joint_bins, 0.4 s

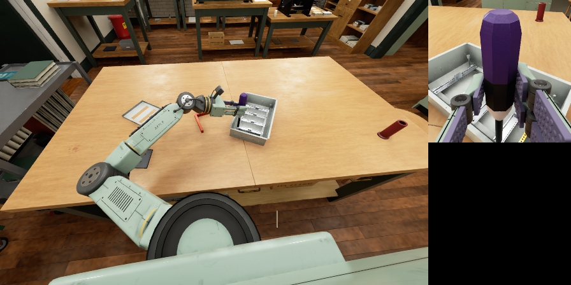R joints -61 73 86 112 -127 -43 -127, 708 -195 900, 11 -95 -29, -99 -12 1, 30. Torso joints 603. Base. Head -8 54. Camera 228 -10 1324, 58 -8 -81, -14 -99 0

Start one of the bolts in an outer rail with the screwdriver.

128 130 128 130 129 131 124 0 128 128 128 128 128 128
